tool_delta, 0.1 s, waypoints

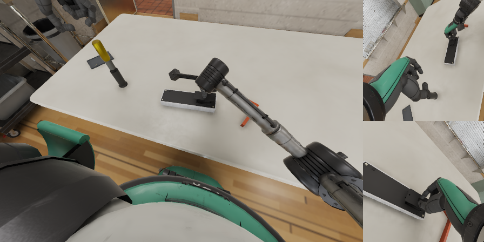R 79 403 335, 4 100 2, 24 -3 97, 0, tips 15 38 124, 16 57 125, 7 44 66, -10 42 59, -21 40 54. L -282 168 379, 0 100 0, -85 0 -52, 16, tips 17 -25 106, 17 -68 108, 6 -43 74, -10 -41 66, -21 -40 59. Base. Head 19 54. Camera 483, -5 89 46, 100 5 0

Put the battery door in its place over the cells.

R501498513505506500501t501505498i500495499m500500500r500500500l500500500 L500499500500500499500t500500500i500500500m500500500l499500499 B501500500 E499500
